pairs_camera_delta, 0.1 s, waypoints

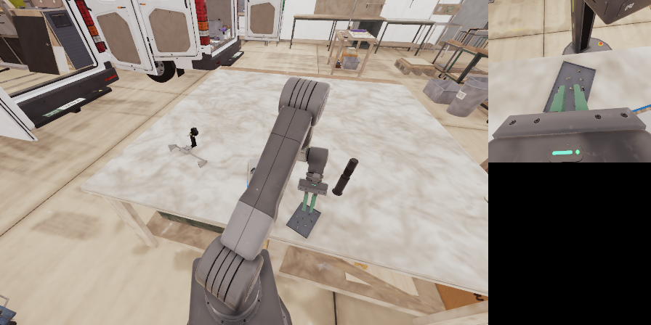R 267 194 780, -17 98 8, -96 -19 20, 16. Base. Camera 736, 0 -73 -68

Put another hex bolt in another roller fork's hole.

position x=+9 y=+18 z=+0 rotation rx=-4.1 ry=-3.4 rz=-2.0 | base forward=+0 left=+0 turn_left=+0.0
